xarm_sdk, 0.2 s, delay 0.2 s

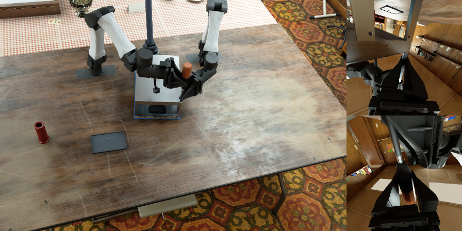R 443 29 1005, 31 95 -2, -95 31 -2, 36. L 443 31 902, 47 -88 -10, 88 47 0, 10. Camera 1401 -410 2071, -58 25 -78, 29 95 9
right.set_servo_cartesian([443.2, 28.7, 1005.0, -132.0, 88.7, -60.1])
right.set_gripper_position(407)
left.set_servo_cartesian([442.6, 30.5, 902.2, -177.9, 84.0, 120.3])
left.set_gripper_position(118)

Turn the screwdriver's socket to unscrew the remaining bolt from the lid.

right.set_servo_cartesian([443.1, 28.6, 1005.1, -131.8, 88.7, -60.0])
right.set_gripper_position(294)
left.set_servo_cartesian([442.5, 30.5, 902.1, -177.8, 84.0, 120.4])
left.set_gripper_position(0)
